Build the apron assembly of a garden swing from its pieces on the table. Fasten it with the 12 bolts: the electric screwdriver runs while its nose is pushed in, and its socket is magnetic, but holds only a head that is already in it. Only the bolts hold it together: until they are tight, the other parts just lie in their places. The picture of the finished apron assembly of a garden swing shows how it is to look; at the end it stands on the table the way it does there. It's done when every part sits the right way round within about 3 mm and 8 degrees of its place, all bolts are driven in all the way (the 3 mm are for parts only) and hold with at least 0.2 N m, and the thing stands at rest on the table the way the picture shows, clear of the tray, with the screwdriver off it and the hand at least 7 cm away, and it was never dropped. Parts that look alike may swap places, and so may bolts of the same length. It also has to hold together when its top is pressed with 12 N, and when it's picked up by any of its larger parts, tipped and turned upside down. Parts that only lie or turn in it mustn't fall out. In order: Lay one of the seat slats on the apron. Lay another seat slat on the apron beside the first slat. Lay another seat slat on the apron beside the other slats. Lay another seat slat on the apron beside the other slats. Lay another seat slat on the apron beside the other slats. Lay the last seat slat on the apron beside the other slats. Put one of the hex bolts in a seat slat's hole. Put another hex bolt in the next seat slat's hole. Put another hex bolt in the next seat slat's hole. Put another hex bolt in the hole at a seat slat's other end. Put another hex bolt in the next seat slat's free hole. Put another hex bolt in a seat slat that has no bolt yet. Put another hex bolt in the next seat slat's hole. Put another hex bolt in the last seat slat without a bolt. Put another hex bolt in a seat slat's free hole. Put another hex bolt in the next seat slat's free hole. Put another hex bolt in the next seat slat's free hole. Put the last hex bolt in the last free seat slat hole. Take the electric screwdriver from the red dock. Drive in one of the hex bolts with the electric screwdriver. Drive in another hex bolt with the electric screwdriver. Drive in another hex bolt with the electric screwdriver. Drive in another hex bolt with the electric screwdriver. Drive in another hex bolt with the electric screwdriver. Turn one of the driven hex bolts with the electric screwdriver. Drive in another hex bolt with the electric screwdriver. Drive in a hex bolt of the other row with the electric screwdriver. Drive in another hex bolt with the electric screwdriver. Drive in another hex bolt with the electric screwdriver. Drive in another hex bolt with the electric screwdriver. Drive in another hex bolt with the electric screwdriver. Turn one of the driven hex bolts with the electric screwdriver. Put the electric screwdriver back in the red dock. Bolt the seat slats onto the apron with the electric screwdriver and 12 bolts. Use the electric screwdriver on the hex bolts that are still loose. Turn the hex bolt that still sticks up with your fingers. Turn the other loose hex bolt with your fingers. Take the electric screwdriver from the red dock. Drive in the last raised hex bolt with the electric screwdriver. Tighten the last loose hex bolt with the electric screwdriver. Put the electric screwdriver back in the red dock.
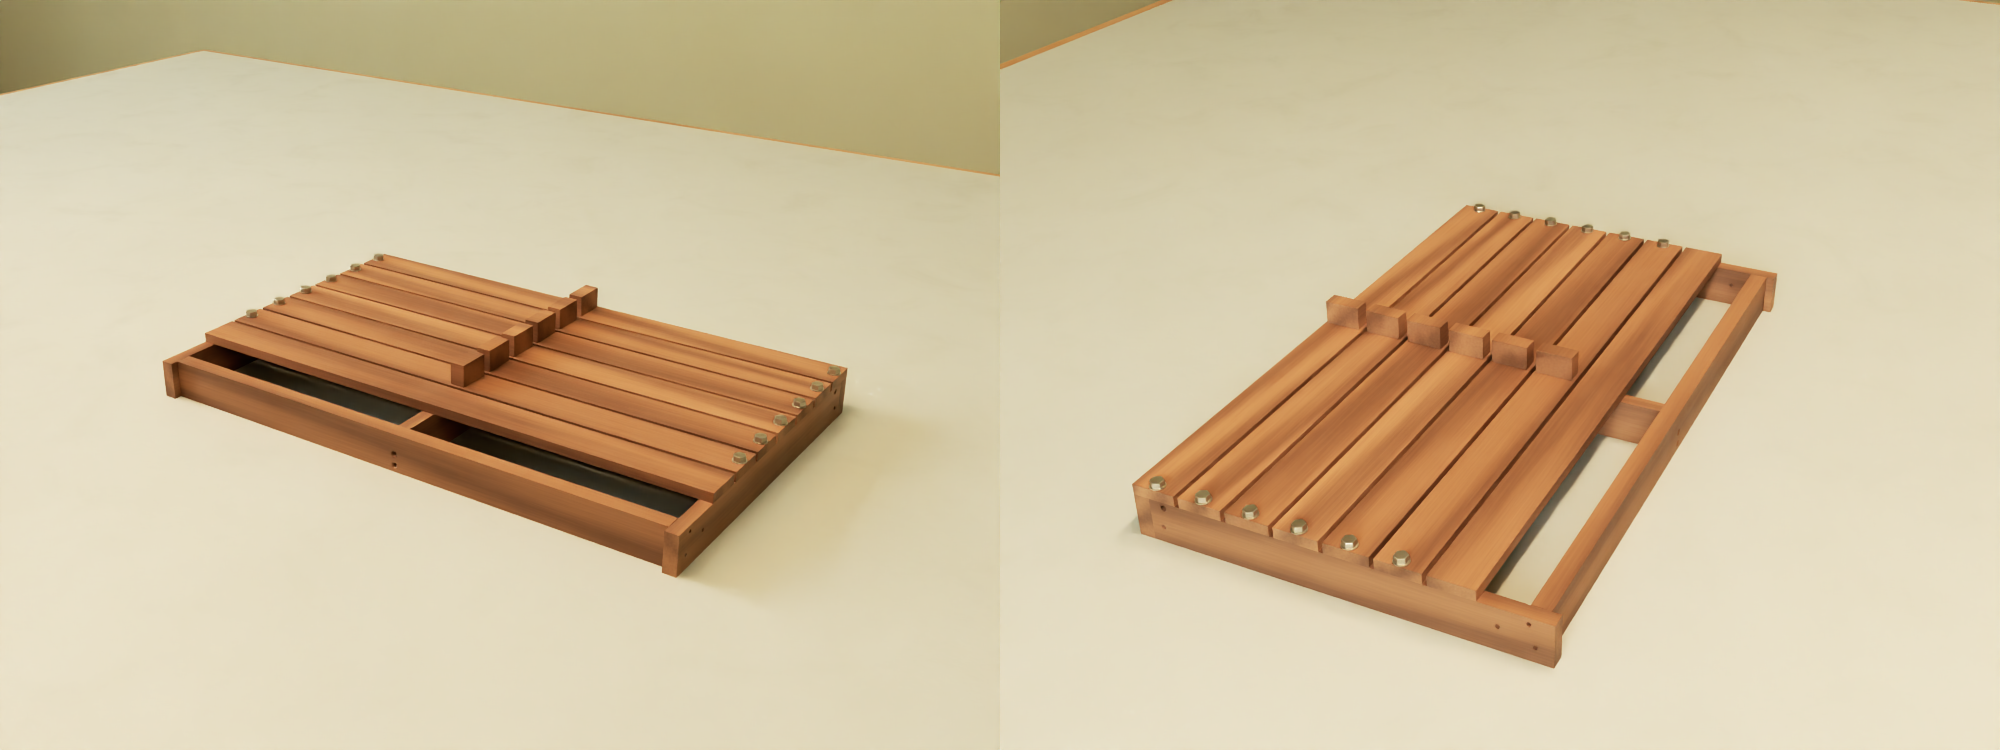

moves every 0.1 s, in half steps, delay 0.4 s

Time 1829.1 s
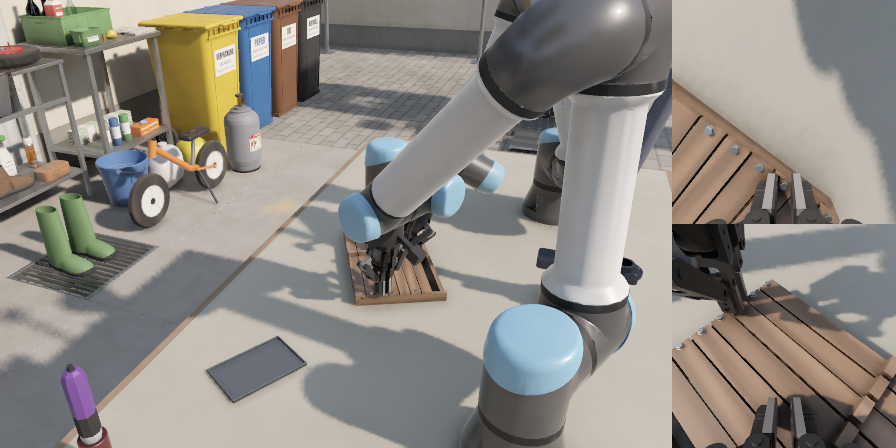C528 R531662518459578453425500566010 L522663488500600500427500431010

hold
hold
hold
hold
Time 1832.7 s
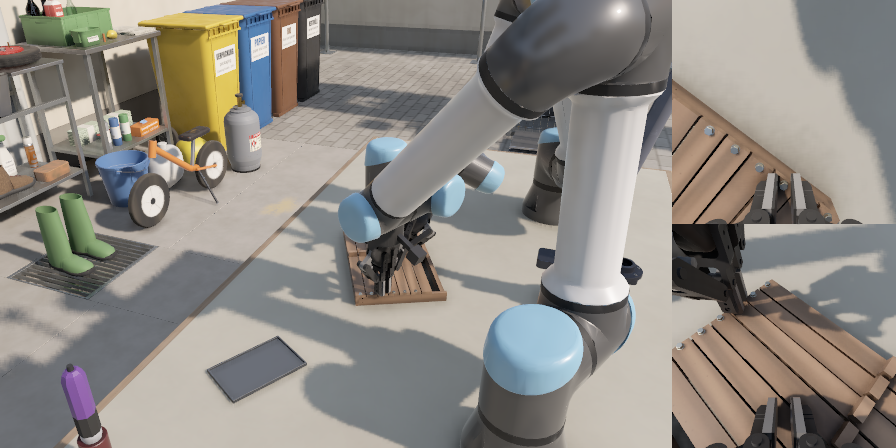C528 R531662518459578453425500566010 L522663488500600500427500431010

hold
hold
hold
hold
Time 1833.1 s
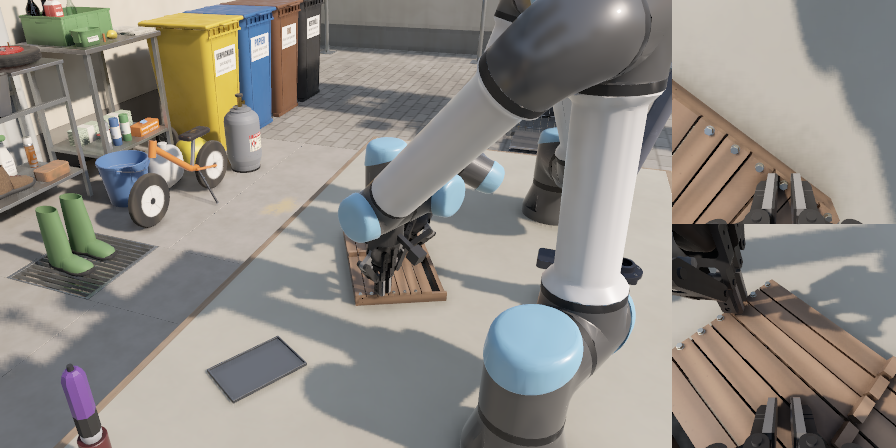C528 R531662518459578453425500566010 L522663488500600500427500431010

hold
hold
hold
hold
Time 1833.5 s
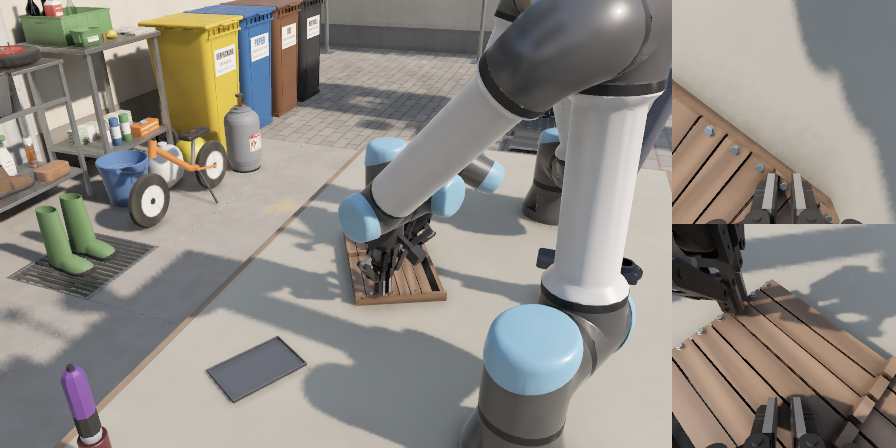C528 R531662518459578453425500566010 L522663488500600500427500431010

hold
hold
hold
hold
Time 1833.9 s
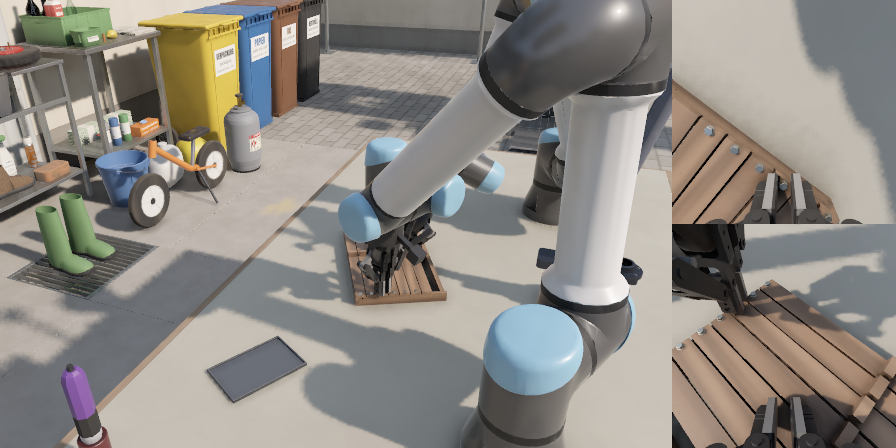C528 R531662518459578453425500566010 L522663488500600500427500431010

hold
hold
L500500500500500500490
hold
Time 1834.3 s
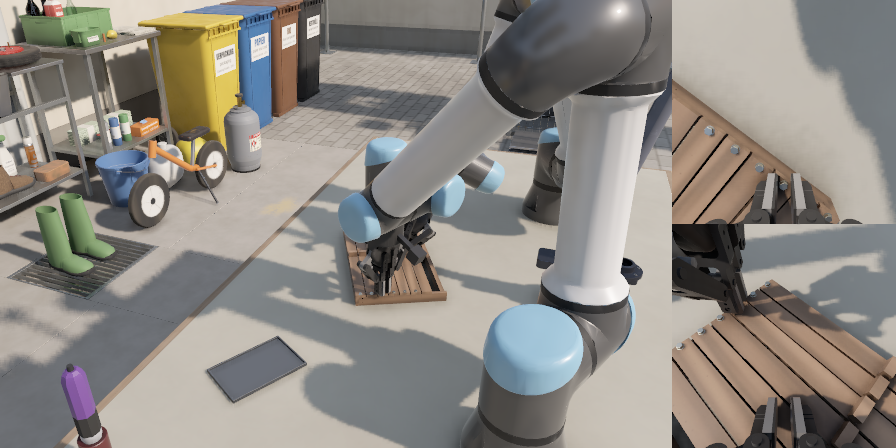C528 R531662518459578453425500566010 L522663488500600500427500431010

hold
hold
hold
hold
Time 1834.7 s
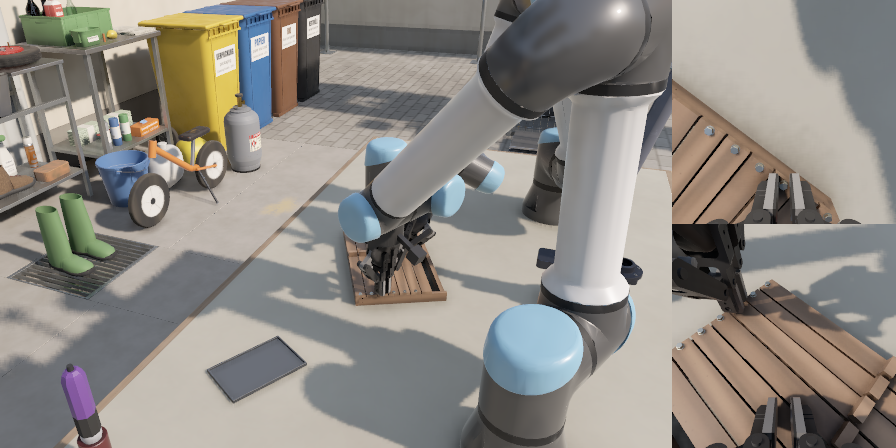C528 R531662518459578453425500566010 L522663488500600500427500431004

hold
hold
hold
hold
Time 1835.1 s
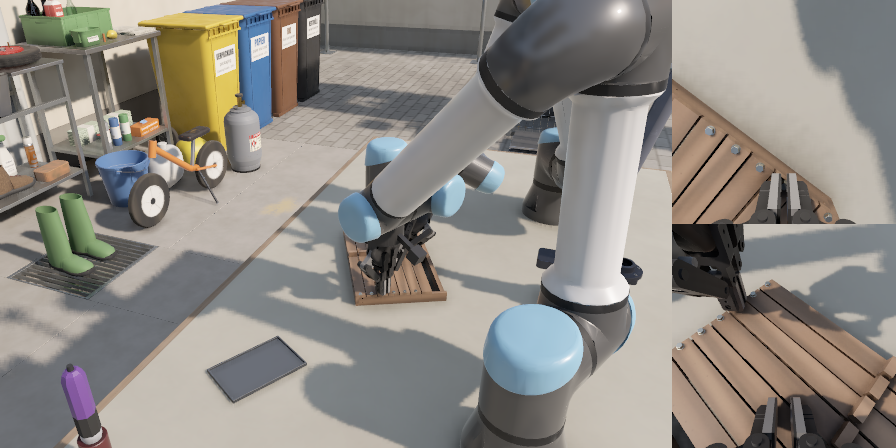C528 R531662518459578453425500566010 L522663488500600500427500431004

hold
hold
hold
L500502500
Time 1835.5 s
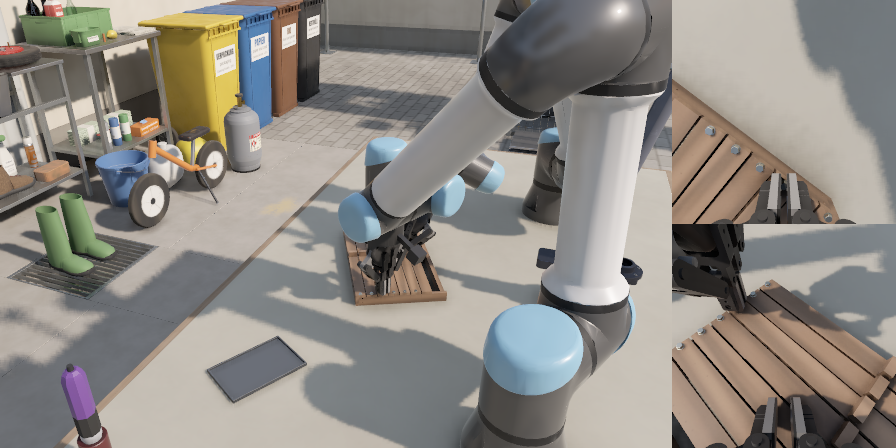C528 R531662518459578453425500566010 L522663488500600500427500431004

L500506500
L500512500
L500516500
L500520500
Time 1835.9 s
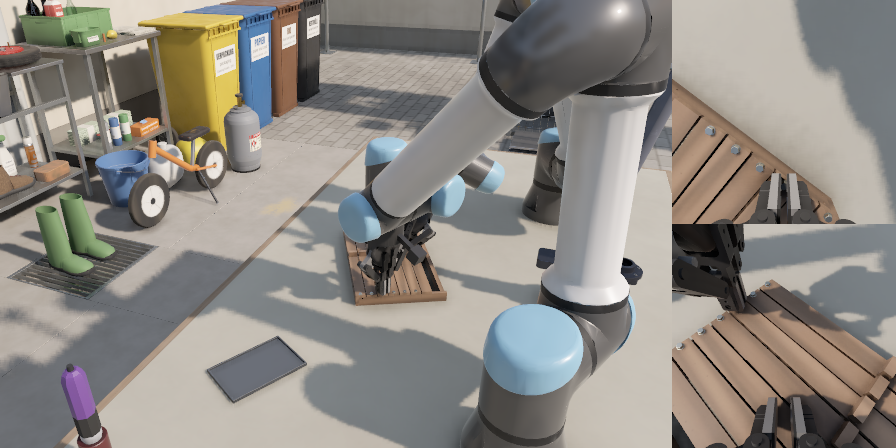C528 R531662518459578453425500566010 L522663488500600500427500431004

hold
hold
L500522500
hold
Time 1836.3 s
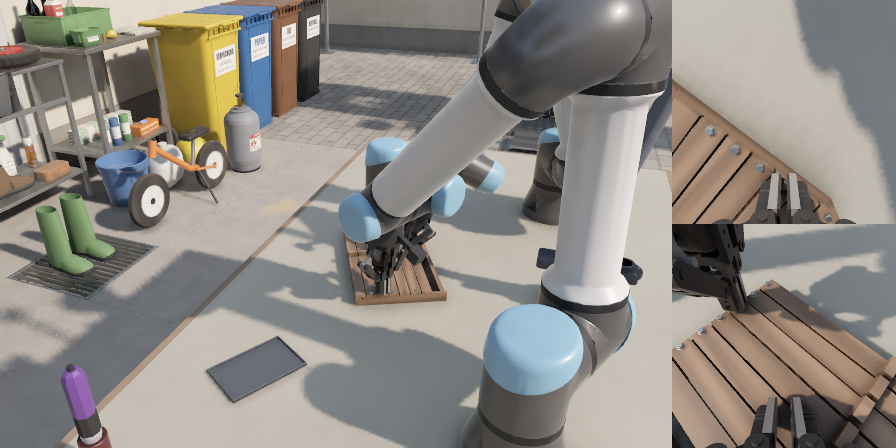C528 R531662518459578453425500566010 L522663488500600500427500431004

hold
hold
hold
hold
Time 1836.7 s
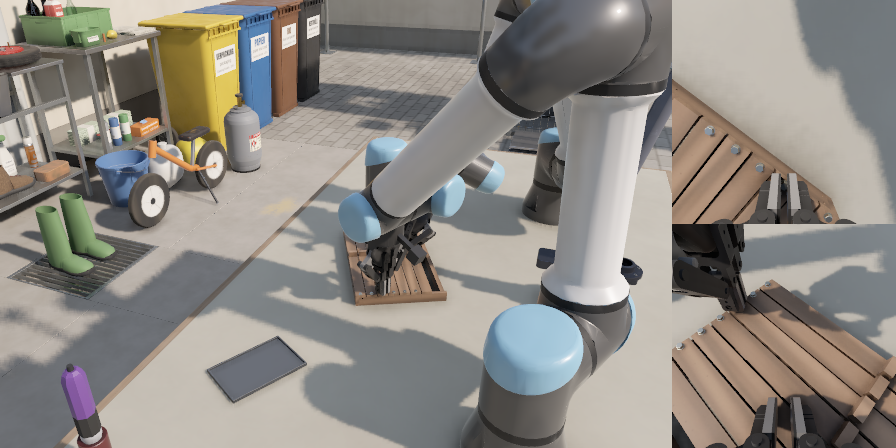C528 R531662518459578453425500566010 L522663488500600500427500431004

hold
hold
hold
hold
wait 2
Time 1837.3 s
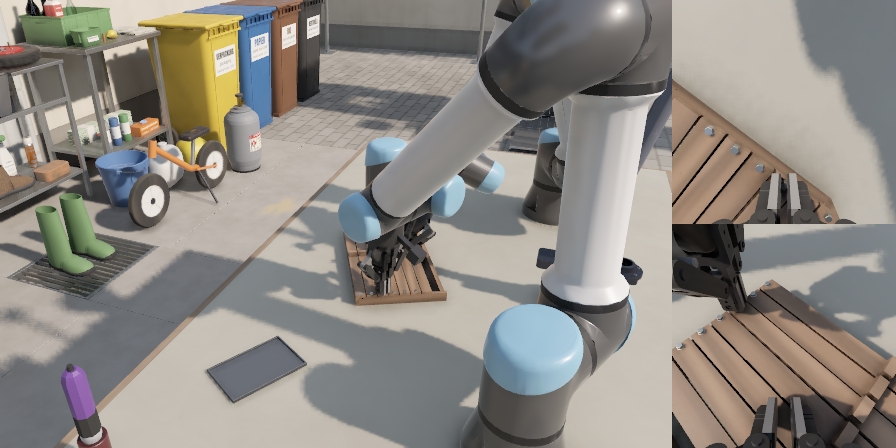C528 R531662518459578453425500566010 L522663488500600500427500431004

hold
hold
hold
hold
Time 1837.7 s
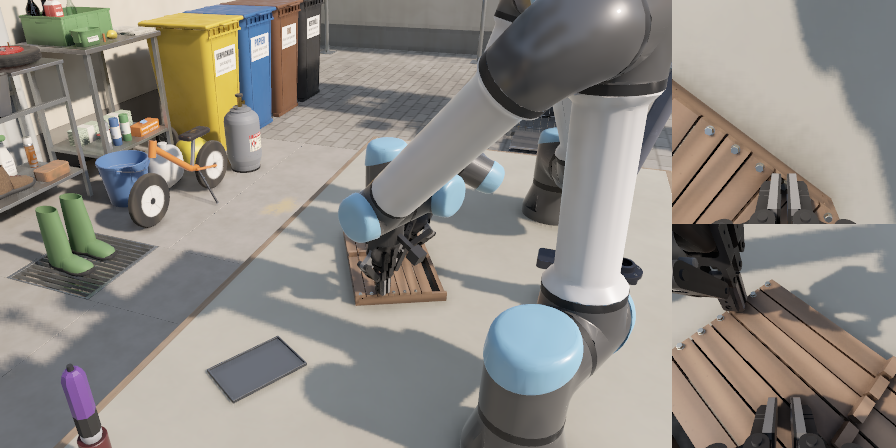C528 R531662518459578453425500566010 L522663488500600500427500431004

hold
hold
hold
hold
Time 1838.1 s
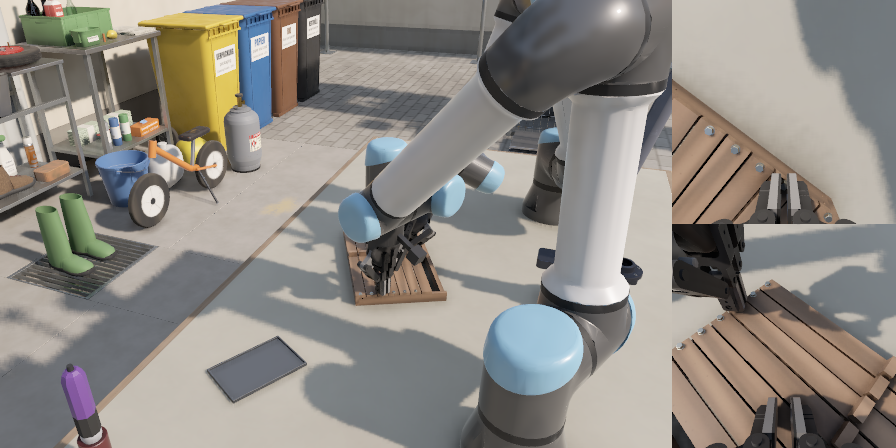C528 R531662518459578453425500566010 L522663488500600500427500431004

hold
hold
hold
hold
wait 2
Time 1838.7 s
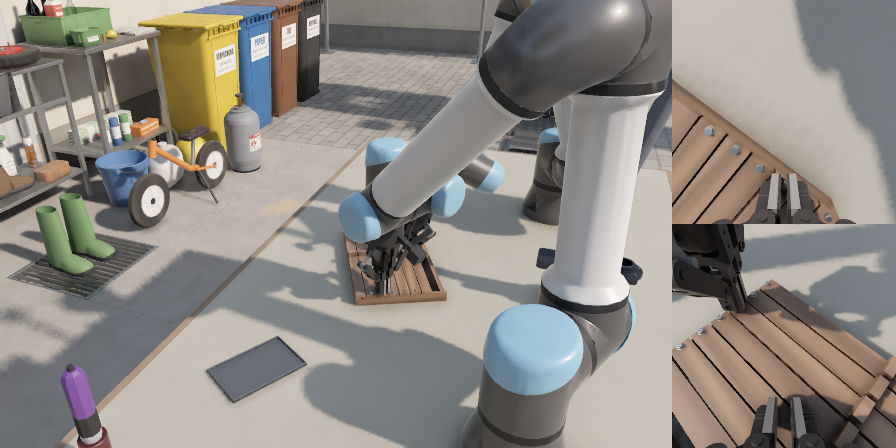C528 R531662518459578453425500566010 L522663488500600500427500431004

hold
hold
hold
hold
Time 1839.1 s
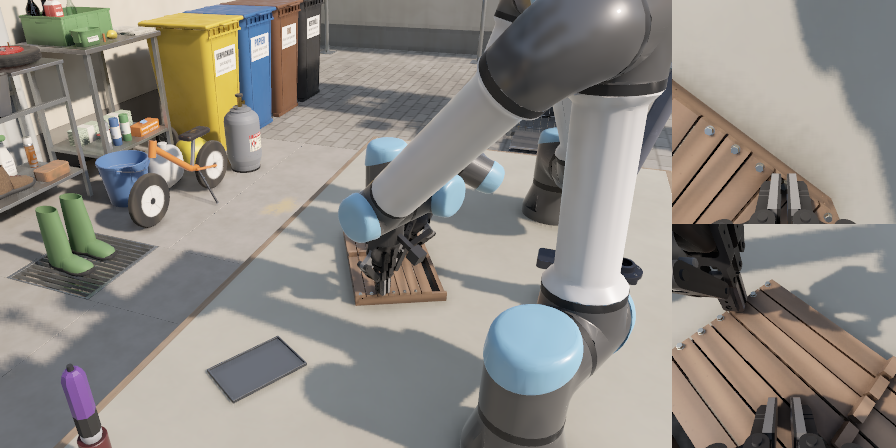C528 R531662518459578453425500566010 L522663488500600500427500431004

hold
hold
hold
hold
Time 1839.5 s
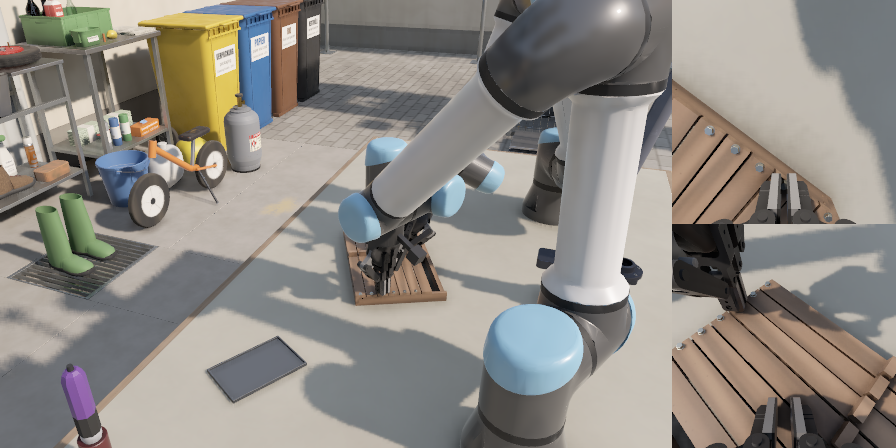C528 R531662518459578453425500566010 L522663488500600500427500431004

hold
hold
hold
hold
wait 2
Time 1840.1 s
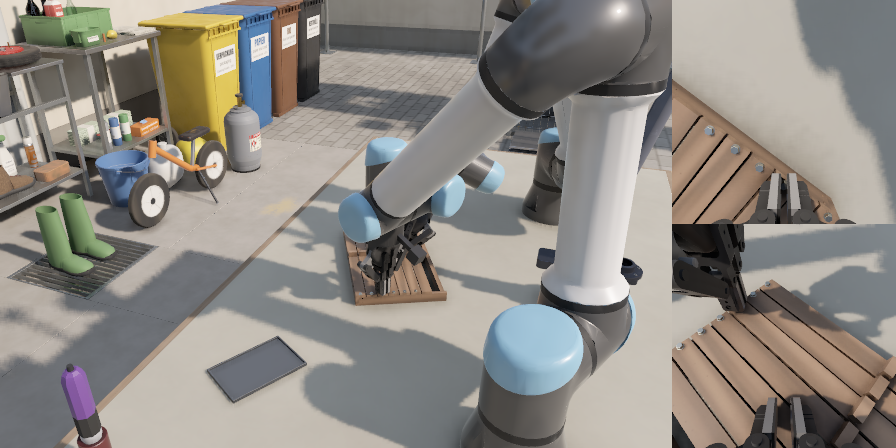C528 R531662518459578453425500566010 L522663488500600500427500431004

hold
hold
hold
hold
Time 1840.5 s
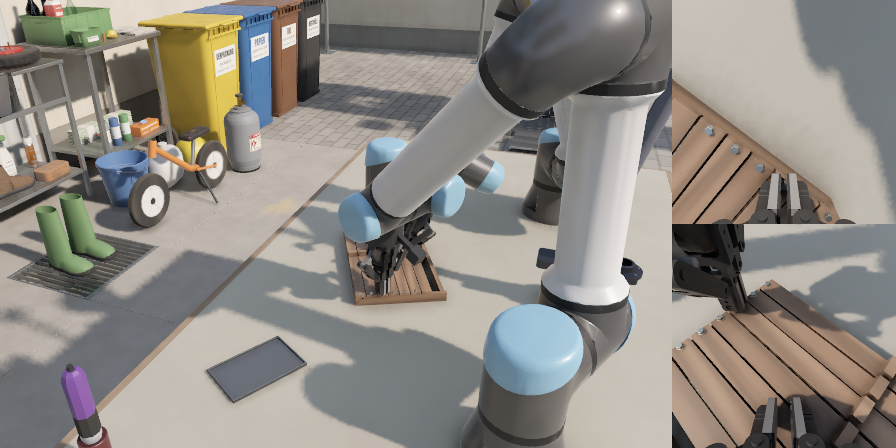C528 R531662518459578453425500566010 L522663488500600500427500431004

hold
hold
hold
hold
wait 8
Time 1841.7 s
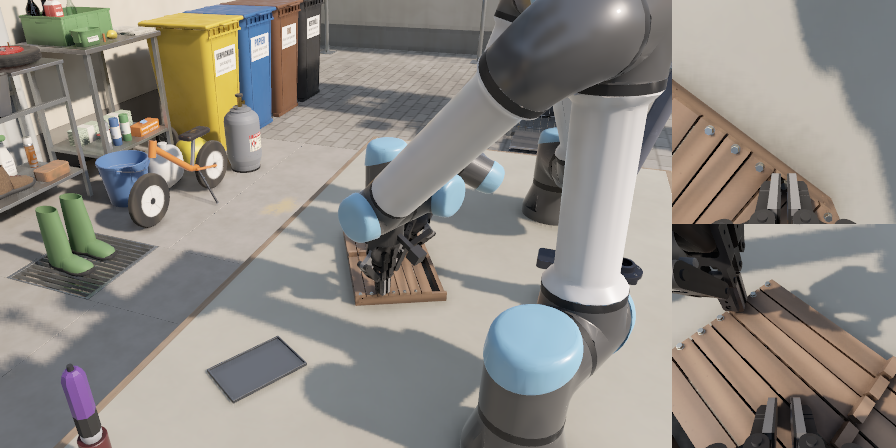C528 R531662518459578453425500566010 L522663488500600500427500431004

hold
hold
hold
hold
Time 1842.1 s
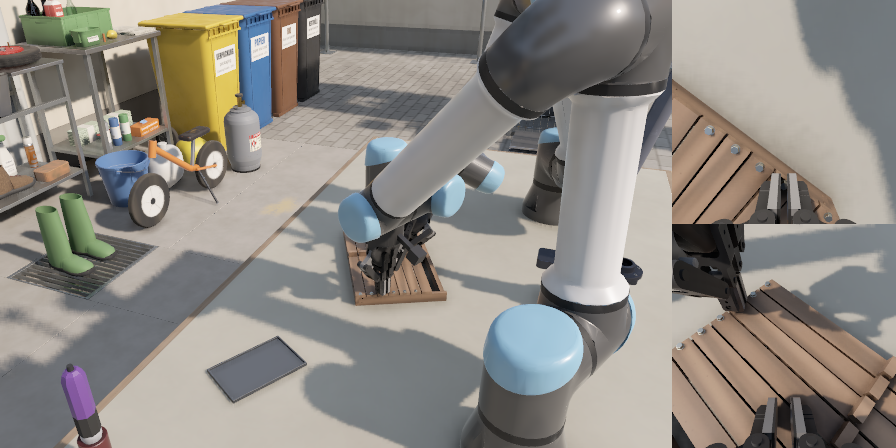C528 R531662518459578453425500566010 L522663488500600500427500431004

hold
hold
hold
hold
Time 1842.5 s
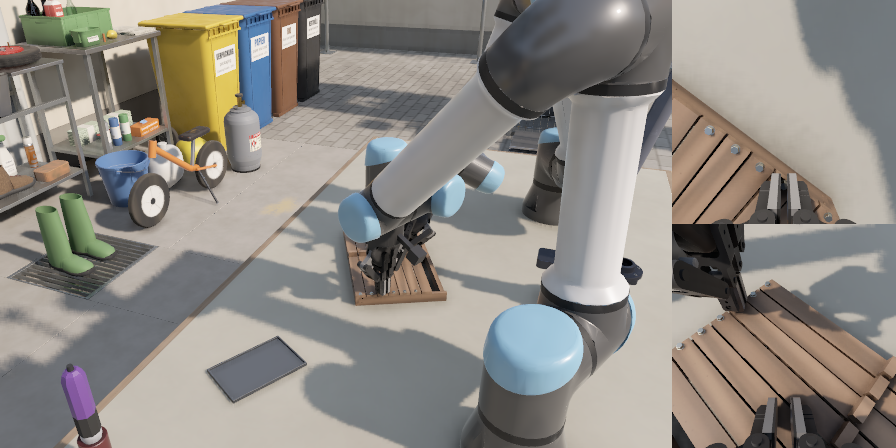C528 R531662518459578453425500566010 L522663488500600500427500431004

hold
L500522500500496500500
L500524500500490500500
L500526500500490500500
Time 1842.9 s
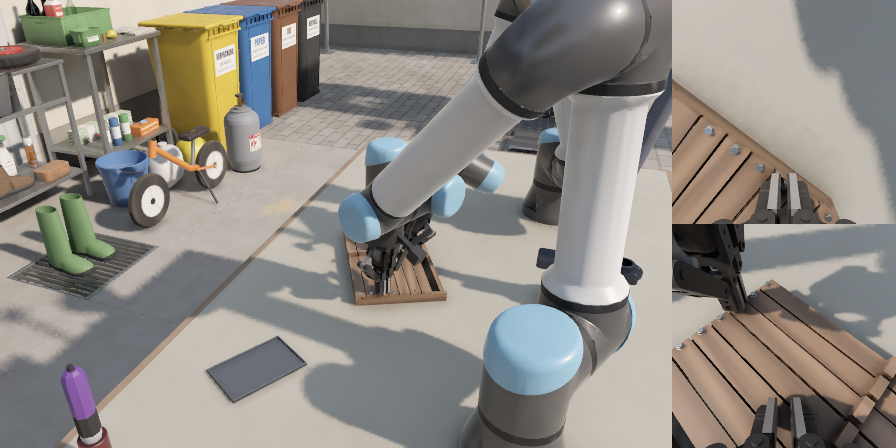C528 R531662518459578453425500566010 L522663488500600500427500431004

hold
hold
hold
hold
hold
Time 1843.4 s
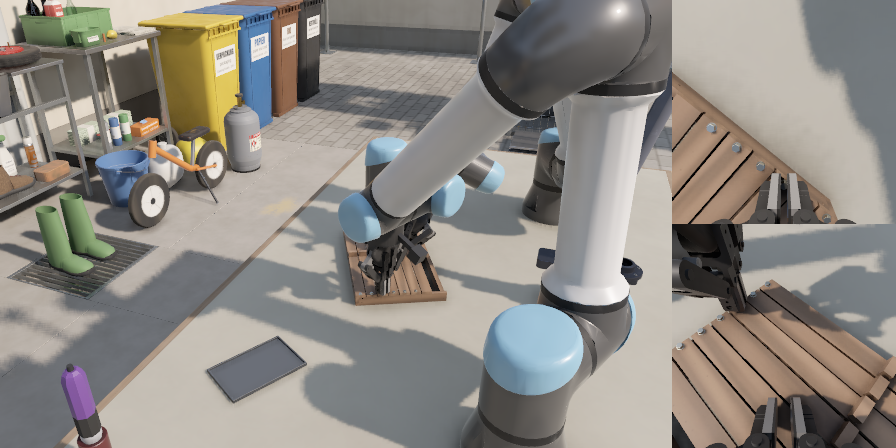C528 R531662518459578453425500566010 L522663488500600500430500428004

hold
hold
hold
hold
hold
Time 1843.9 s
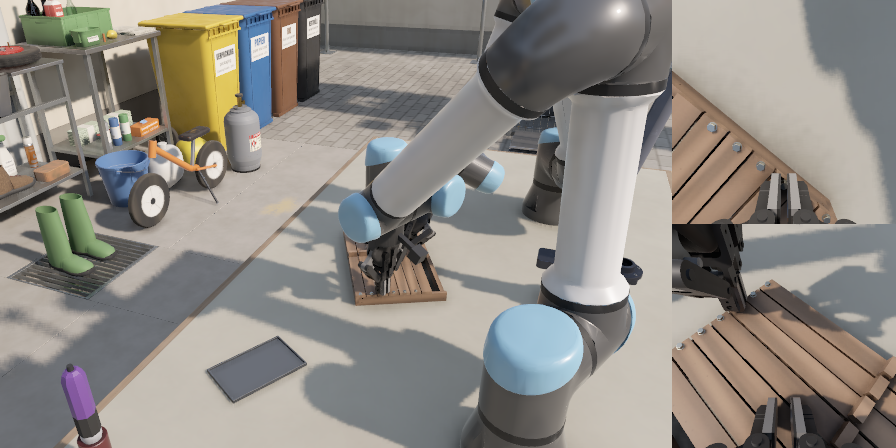C528 R531662518459578453425500566010 L522663488500600500431500428004

L500526500500494500500
L500526500500486500500
L500526500500486500500
hold
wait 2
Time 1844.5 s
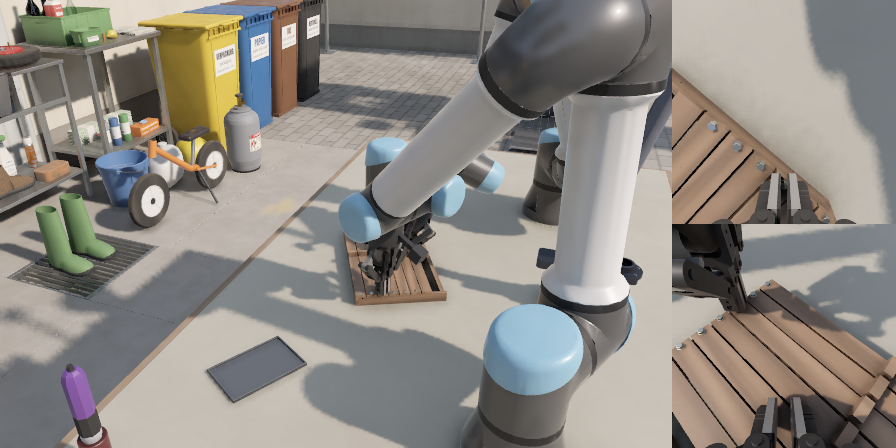C528 R531662518459578453425500566010 L522663488500600500434500425004

hold
hold
hold
hold
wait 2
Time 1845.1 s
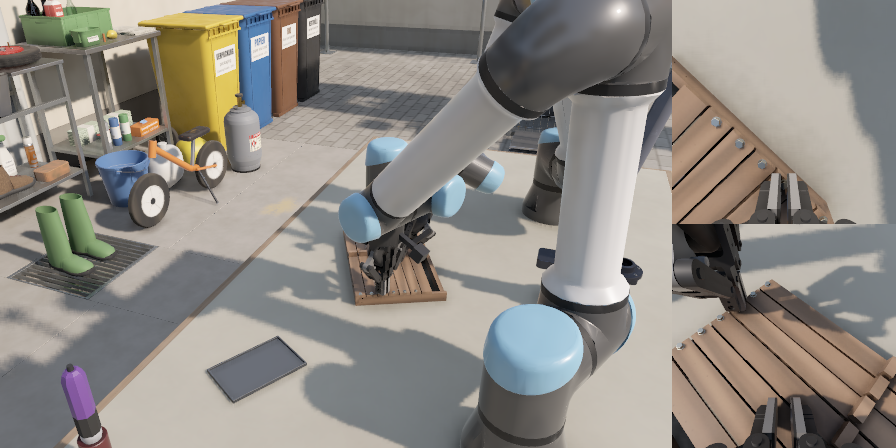C528 R531662518459578453425500566010 L522663488500600500436500423004

L502526499499498498500
L502526499499490498500
L502526499499482498500
L502526499500486500500
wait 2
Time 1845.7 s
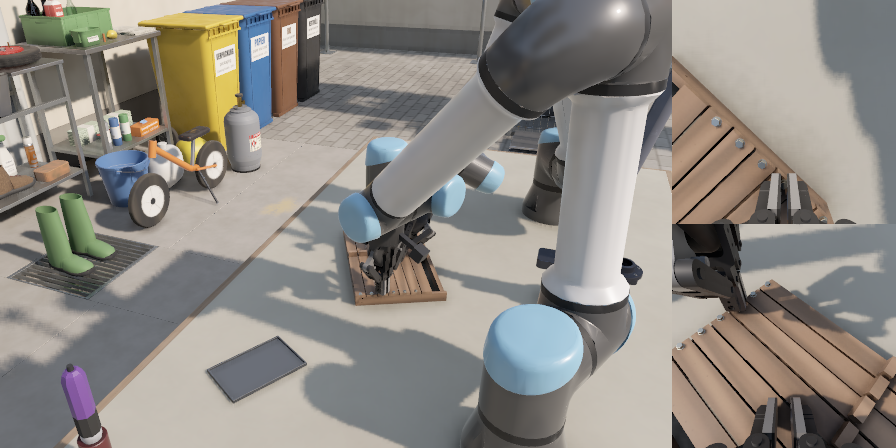C528 R531662518459578453425500566010 L522663488500600500437500422004

hold
hold
hold
hold
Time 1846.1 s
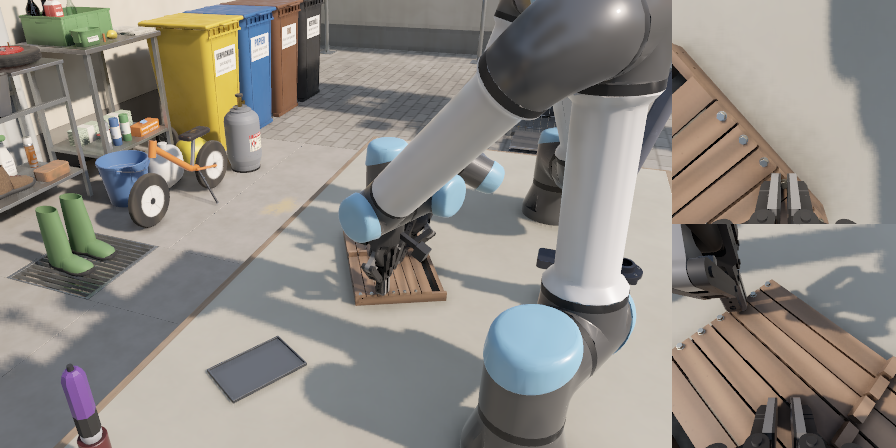C528 R531662518459578453425500566010 L522663488499600500443500418004

hold
hold
hold
hold
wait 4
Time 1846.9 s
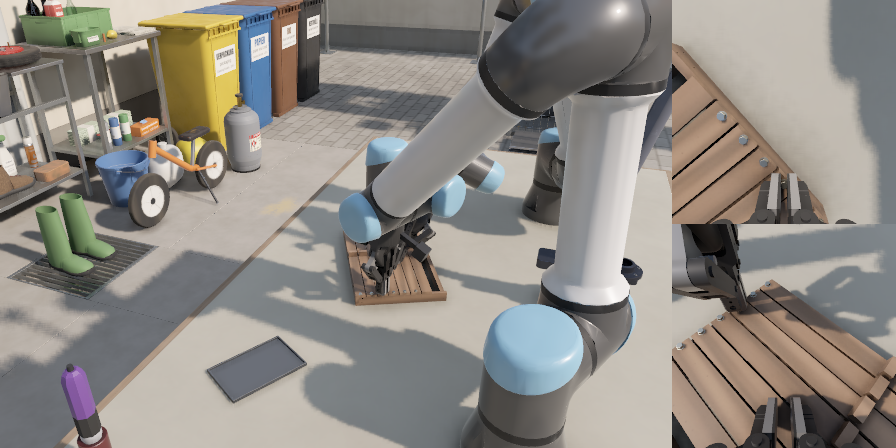C528 R531662518459578453425500566010 L522663488499600500443500418004

hold
hold
hold
hold
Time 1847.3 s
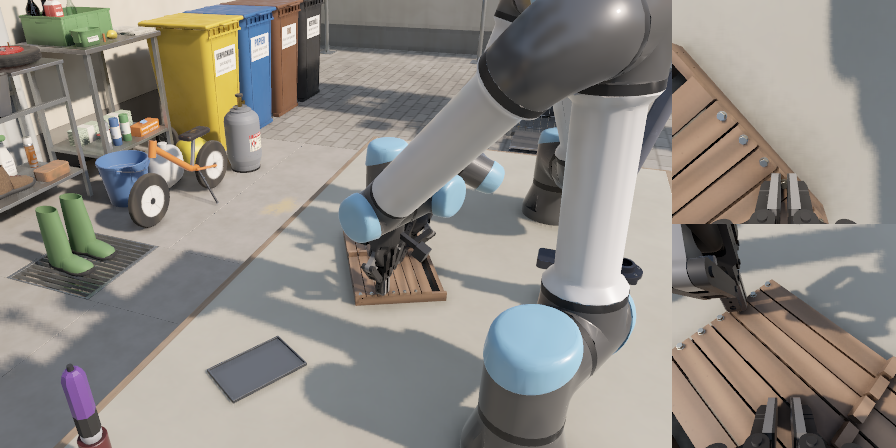C528 R531662518459578453425500566010 L522663488499600500443500418004

hold
hold
hold
hold
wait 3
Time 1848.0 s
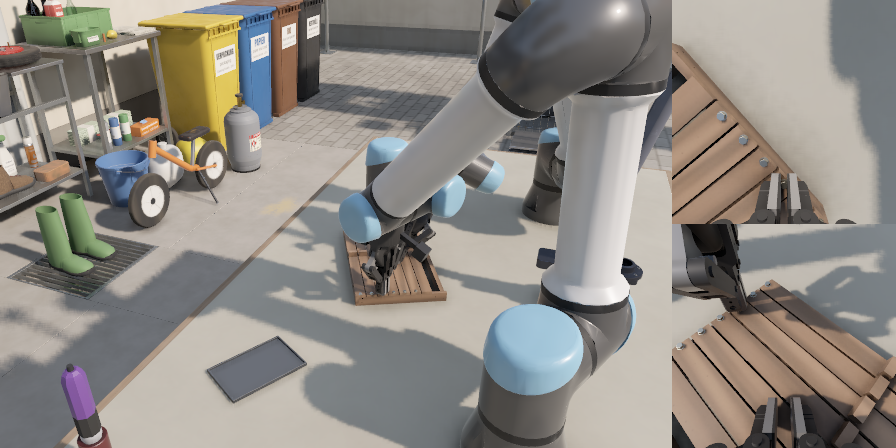C528 R531662518459578453425500566010 L522663488499600500443500418004

hold
hold
hold
hold
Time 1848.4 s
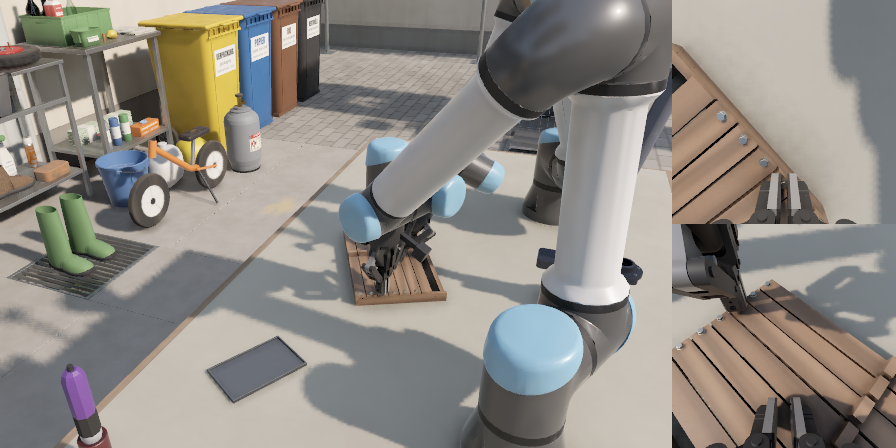C528 R531662518459578453425500566010 L522663488499600500443500418004

hold
hold
hold
hold
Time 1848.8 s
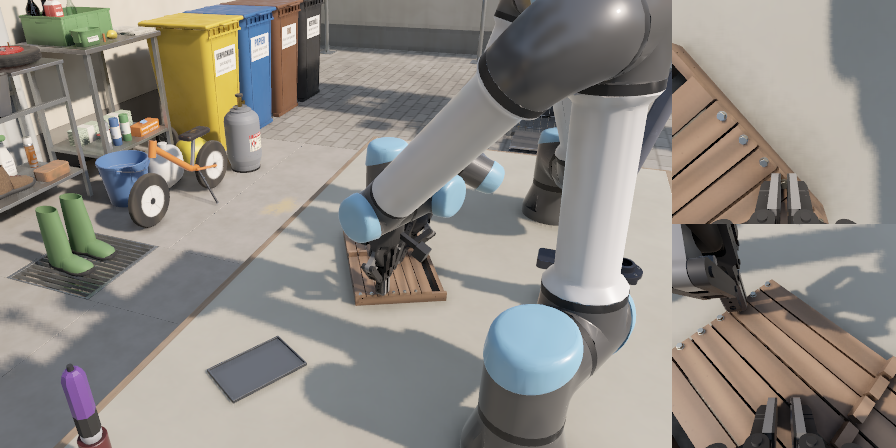C528 R531662518459578453425500566010 L522663488499600500443500418004

hold
hold
hold
hold
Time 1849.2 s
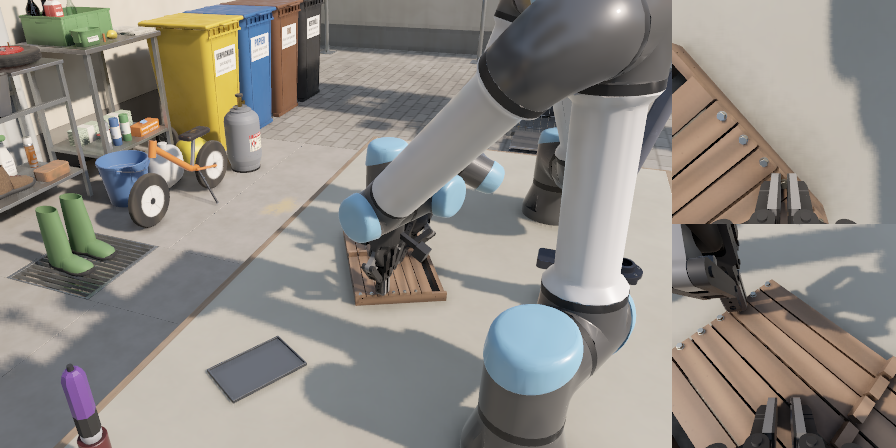C528 R531662518459578453425500566010 L522663488499600500443500418004

hold
hold
hold
hold
hold
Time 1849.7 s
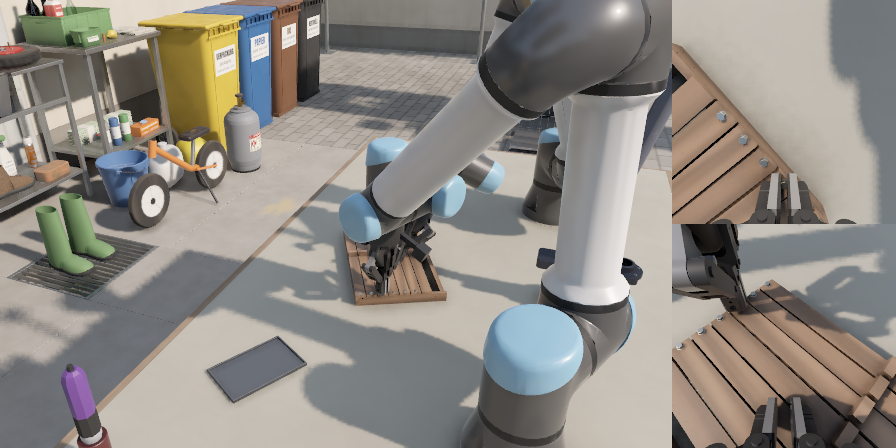C528 R531662518459578453425500566010 L522663488499600500443500418004

hold
hold
hold
hold
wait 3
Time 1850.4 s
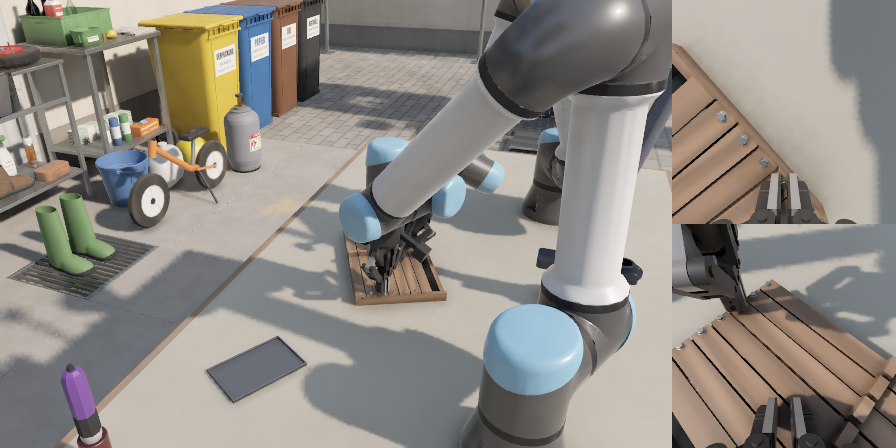C528 R531662518459578453425500566010 L522663488499600500443500418004

hold
hold
hold
hold
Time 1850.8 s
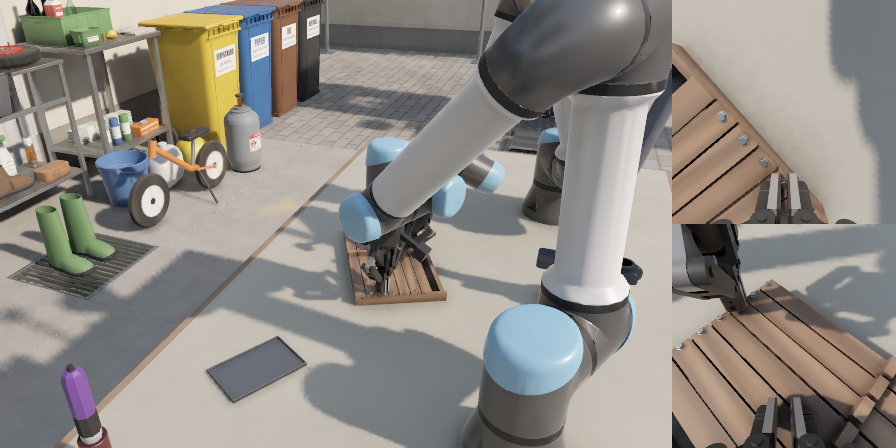C528 R531662518459578453425500566010 L522663488499600500443500418004

hold
hold
hold
hold
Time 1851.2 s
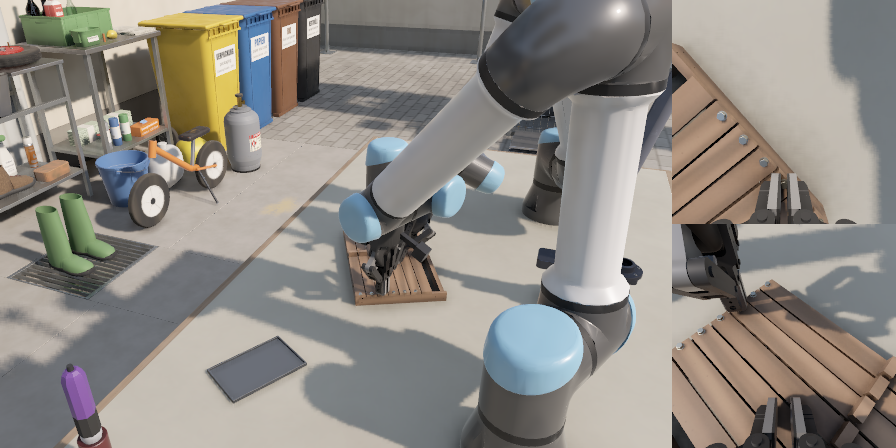C528 R531662518459578453425500566010 L522663488499600500443500418004

hold
hold
hold
hold
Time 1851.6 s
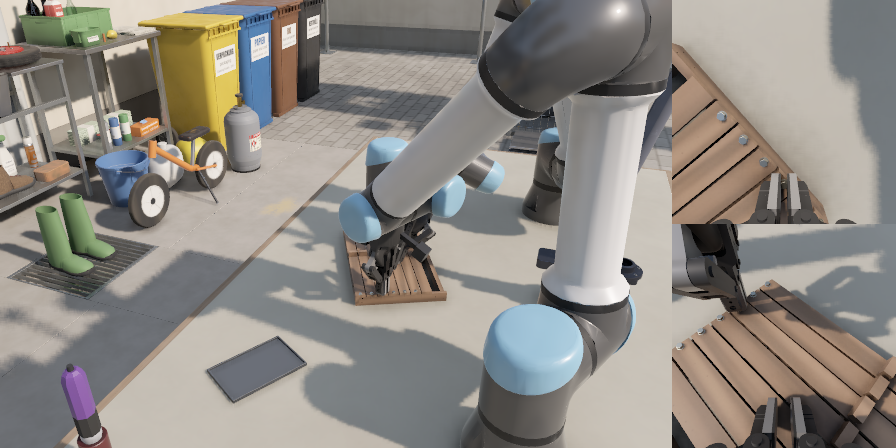C528 R531662518459578453425500566010 L522663488499600500443500418004

hold
L502526499499504498500
L502528499499518498500
L502530499499530498500
L502532499499534498500
L502532499500530500500
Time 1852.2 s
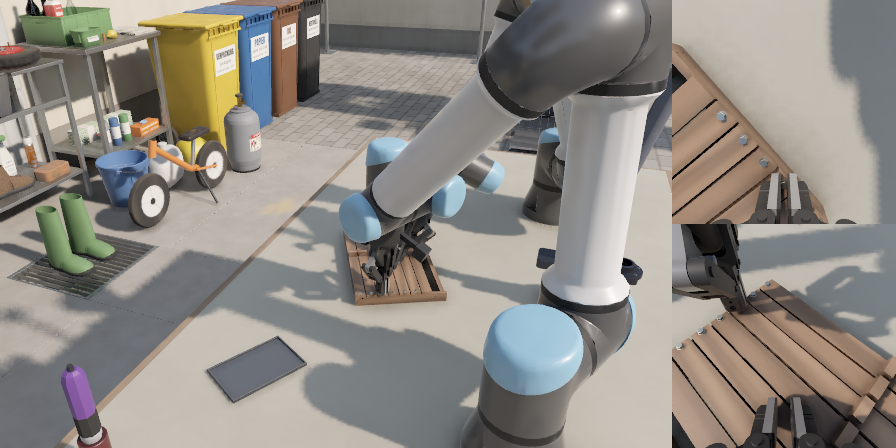C528 R531662518459578453425500566010 L522663488499600500443500418004

L502530499500518500500
hold
hold
hold
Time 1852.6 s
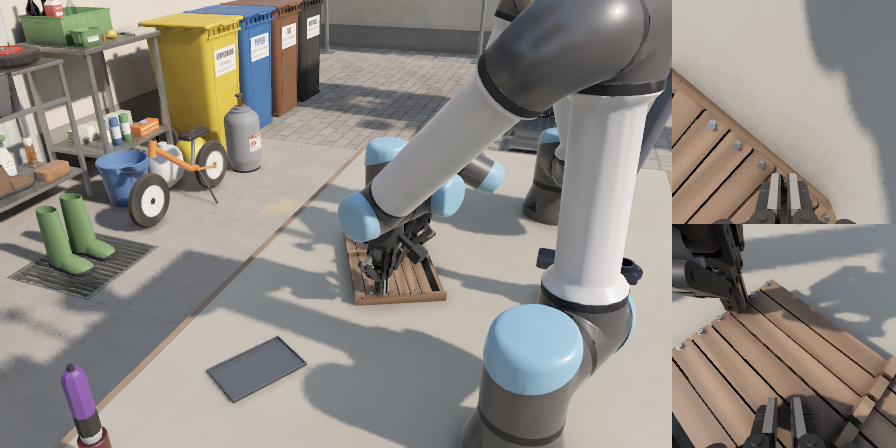C528 R531662518459578453425500566010 L522663488500600500427500431004

hold
hold
hold
hold
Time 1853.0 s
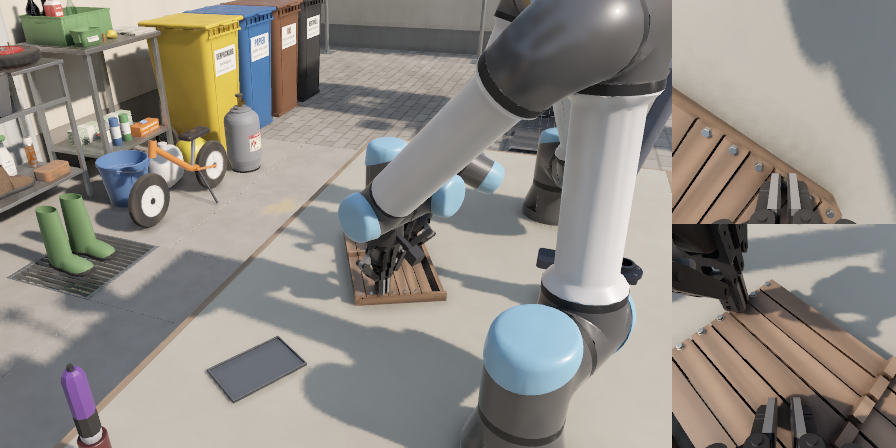C528 R531662518459578453425500566010 L522663488500600500424500435004

hold
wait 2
L504534498
L504536498
hold
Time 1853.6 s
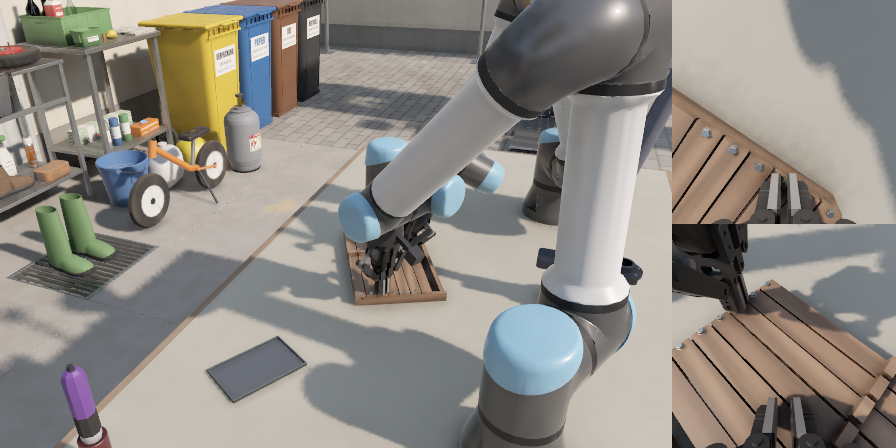C528 R531662518459578453425500566010 L522663488500600500424500435004

hold
hold
hold
hold
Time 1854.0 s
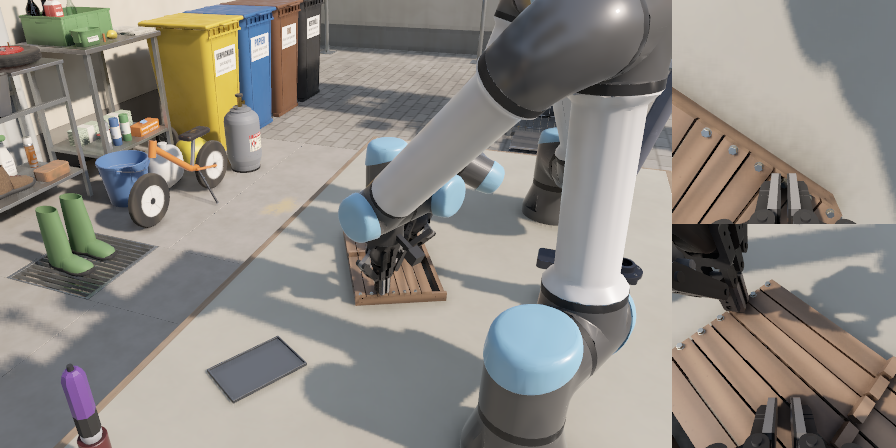C528 R531662518459578453425500566010 L522663488499600500424500435004

hold
hold
L504538498
hold
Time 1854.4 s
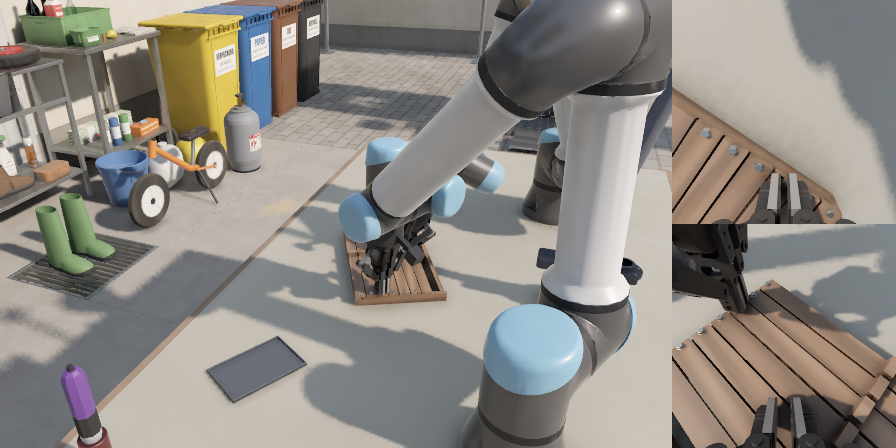C528 R531662518459578453425500566010 L522663488499600500424500435004

hold
hold
L504538498499494498500
L504538498499480498500
L504536498499470498500
